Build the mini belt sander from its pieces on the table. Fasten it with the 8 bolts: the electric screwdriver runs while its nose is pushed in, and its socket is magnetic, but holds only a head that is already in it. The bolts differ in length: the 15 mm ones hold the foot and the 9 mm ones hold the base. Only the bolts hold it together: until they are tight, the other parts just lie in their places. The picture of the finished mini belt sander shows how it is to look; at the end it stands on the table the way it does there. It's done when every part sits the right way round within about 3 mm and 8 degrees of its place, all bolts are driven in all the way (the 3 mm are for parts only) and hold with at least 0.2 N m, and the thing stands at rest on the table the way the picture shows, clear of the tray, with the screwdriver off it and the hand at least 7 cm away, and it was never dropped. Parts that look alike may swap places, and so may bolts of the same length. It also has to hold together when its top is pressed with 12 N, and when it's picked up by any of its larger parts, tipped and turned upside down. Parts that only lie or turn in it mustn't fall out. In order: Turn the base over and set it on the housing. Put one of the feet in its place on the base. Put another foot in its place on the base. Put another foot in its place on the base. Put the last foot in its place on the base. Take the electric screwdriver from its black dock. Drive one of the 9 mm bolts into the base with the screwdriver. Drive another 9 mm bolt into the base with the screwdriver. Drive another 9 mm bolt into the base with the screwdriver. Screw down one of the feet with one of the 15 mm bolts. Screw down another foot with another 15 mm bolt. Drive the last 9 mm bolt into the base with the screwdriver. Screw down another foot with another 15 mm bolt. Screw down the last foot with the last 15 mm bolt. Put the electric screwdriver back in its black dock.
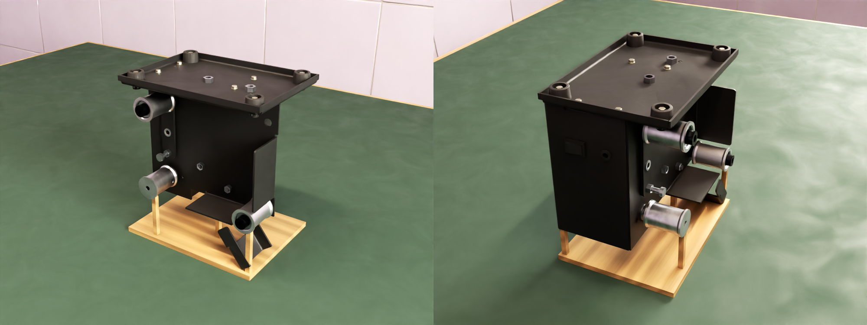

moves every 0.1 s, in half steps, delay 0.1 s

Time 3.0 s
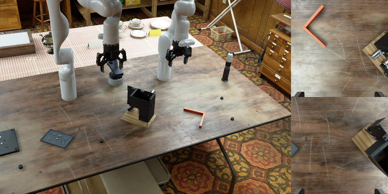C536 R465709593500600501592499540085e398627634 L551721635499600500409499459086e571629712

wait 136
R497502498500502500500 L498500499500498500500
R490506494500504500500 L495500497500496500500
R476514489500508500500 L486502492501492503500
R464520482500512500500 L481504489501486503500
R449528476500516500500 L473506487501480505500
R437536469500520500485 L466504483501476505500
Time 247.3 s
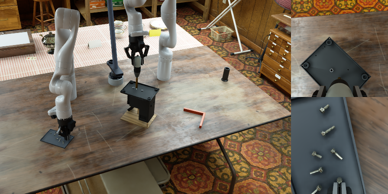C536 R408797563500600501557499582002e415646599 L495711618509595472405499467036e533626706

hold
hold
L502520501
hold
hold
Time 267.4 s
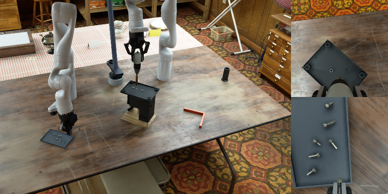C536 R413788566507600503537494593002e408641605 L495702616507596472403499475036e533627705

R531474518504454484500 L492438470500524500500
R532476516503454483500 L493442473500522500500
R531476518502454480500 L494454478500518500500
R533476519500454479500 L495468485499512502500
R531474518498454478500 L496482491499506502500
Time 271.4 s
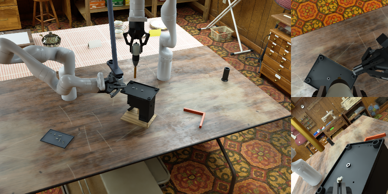C536 R481739607584526548525558423002e343685578 L493689609501596472400499494036e532628699

R533500519487492479500
R531502518490496485500
R527504518493498492500
R522504515
R516504512
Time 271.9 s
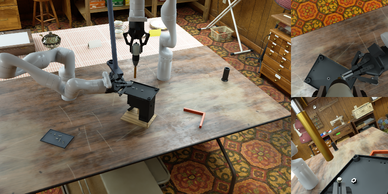C536 R489740611585520549535548420002e347696571 L493689609501596472400499493036e532628699

R512504507
hold
R502500501
hold
hold
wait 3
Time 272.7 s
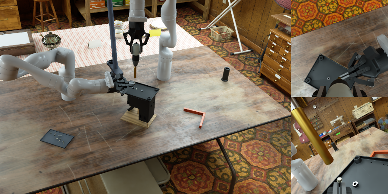C536 R490740612585520549535548420002e348697570 L493689609501596472400499493036e532628699

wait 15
L499502502
L499508502
L499516506
L498520508
L499522506
L499520502
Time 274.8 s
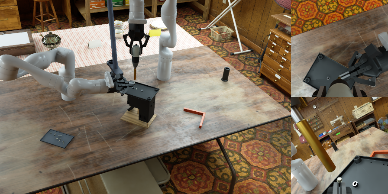C536 R490740612585520549535548420002e348697570 L492693610501596472400499493036e533628701

L500514500
L499508502
L500506500
R500498500 L501506498
L501506498
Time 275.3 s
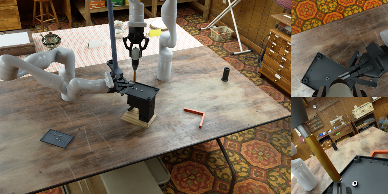C536 R490740612585521549535548420002e348697570 L492696610501596471400499493036e533628701

R500496500498500496500 L501504498
R501498498488500493500 L502504497
R502498497476500486500 L502504497
R502498497464500482500
R502498497456500480507
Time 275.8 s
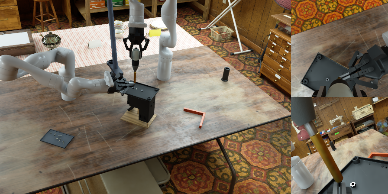C536 R491741612586521547538536415002e346699570 L493696610500596472400499494036e533628701

R502498497456500480500 L498502499
R503498495463500481500
R500502496478500483500 L498500499498496499500
R501500498493500484500 L500498500498490499500
R502502501503500483500 L500500500498478499500
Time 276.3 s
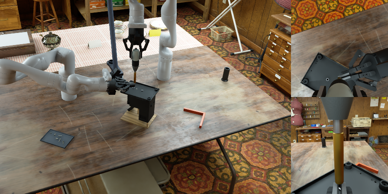C536 R491741610589520540540502409003e343708570 L492697610501596472400499492036e532628700

R503500502508500482500 L502500501500464500500
R502502501509500480500 L500502500500456500500
R502502501508500482500 L500504500500454500500
R502500501508500486500 L500504500500452500500e468510484
R501498503506500490500 L502504501500452500500
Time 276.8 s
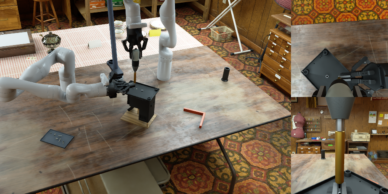C536 R492741611591503541541501409003e340732569 L493697609512596474409500458036e526630696

L500504500499452502500
L500504500500452500500
R502498501501500498500 L500504500500452500500
R502498501 L499504502500456500500
L499504502499464502500
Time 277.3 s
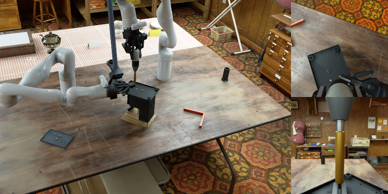C536 R492741611591499540540502409003e340736569 L494697610522596481435500424036e518634690

L499504502499476502500
L497502501499488502500
hold
L498504499
hold
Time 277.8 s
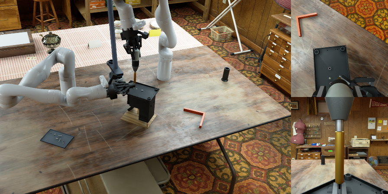C536 R492741611591499540540502409002e340736569 L494697610525596484448499415036e516635688

hold
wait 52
R502498501500500500514
R502498501500500500511
hold
hold
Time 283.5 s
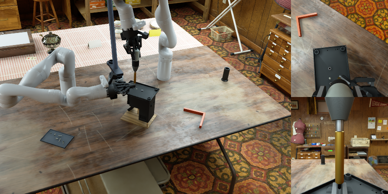C536 R492741611591499541541502409021e340736569 L494698610524596485448499415036e516635688

hold
hold
L500496500500500500500
hold
R498500499
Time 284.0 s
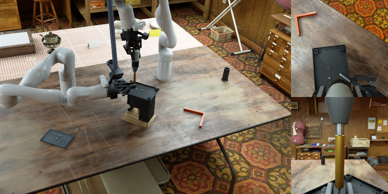C536 R492741611591499541541502409017e340736569 L494698610524596484448499415036e517635688

R493500496
R486498492 L500496500
R476498486 L500494500
R464496482 L500492500
R453498478502500504500 L499490502500502500500
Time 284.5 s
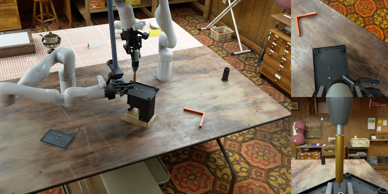C536 R487740609592499540540502408017e335735572 L494697610524596484448499415036e517635688

R446500478506498510491 L499488502500506500500
R439504477511498518500 L499488502500514500500
R437510478515500527500 L500490500500520500500
R436518482520500534500 L501494498500528500500
R440524484522500538500 L501498498500532500500
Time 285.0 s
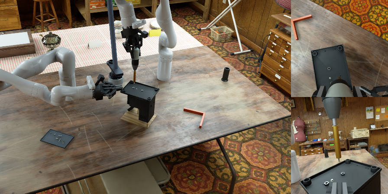C536 R471742603591511541538519410006e323715582 L494696610521596481436499423036e519634690

R441528482525500542500 L506498497500532500500
R440532480525502544500 L513504494500530500500
R440536480523504545500e526376535 L523510488500528500500
R439536481523506545500 L529514485499524502500
R439534481523506545500 L536518481500520500500
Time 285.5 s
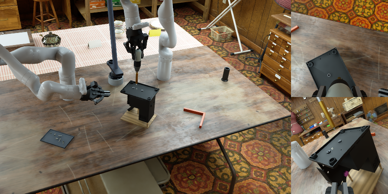C536 R455751598583535543522550416006e325685592 L498698607516596476418499443036e526631694

R437536481523508545500 L540518479500520500500
R438538479520510546500 L542520478500520500500
R438538479518510545500 L544520479499518502500
R437538481518512545500 L542518478499518502500
R436538480518514545500 L542520478500518500500
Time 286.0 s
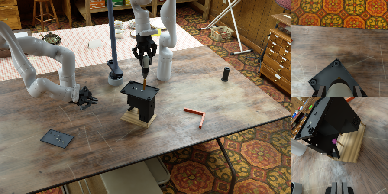C536 R439760593569557544491567427006e336665598 L508703602511596474409499458036e532629696

R436538480516514544500 L537516480500516500500
R437538478515516546500 L529512485500514500500
R438536479514518545500 L522506490500510500500
R437534481514518545500 L513504494
R436534482511520545500 L504500498500502500500
